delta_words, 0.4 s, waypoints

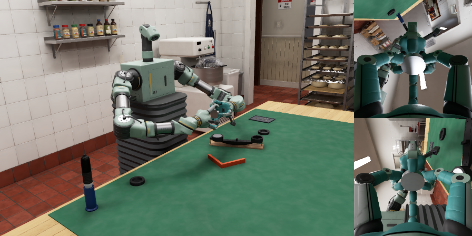R 172 470 1546, 65 1 76, -38 86 32, 51, tips 0 -34 135, 29 17 135, -29 17 135. L 168 470 1539, -65 0 -76, 76 0 -65, 43, tips 0 31 133, 26 -14 132, -25 -14 132. Base. Camera 671, -1 30 95, 100 5 0

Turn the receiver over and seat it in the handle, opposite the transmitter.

R right 0 close 18t500507497i490493494m512493493 L right 0 tipaway 0 close 14t500493497i489506495m511507495
